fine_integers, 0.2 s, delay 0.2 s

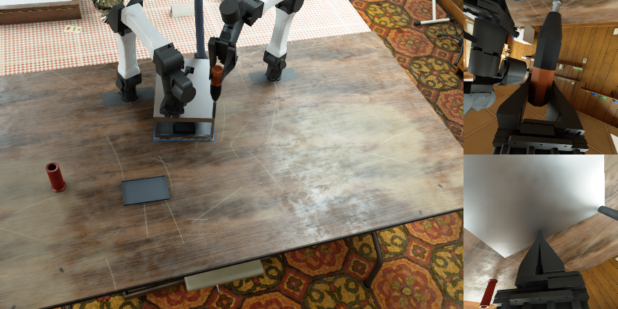R 303 -149 893, 8 11 -99, 48 87 13, 0. L 347 -49 1066, 77 -54 -35, 58 82 1, 34. Camera 1401 -410 2071, -58 25 -78, 29 95 9
30250,-14935,89271,7791,29808,1909,0,34686,-4884,106634,5945,18575,-4047,3380

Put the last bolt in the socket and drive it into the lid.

30250,-14926,89272,7771,29806,1889,0,34675,-4888,106634,5946,18597,-4041,2380
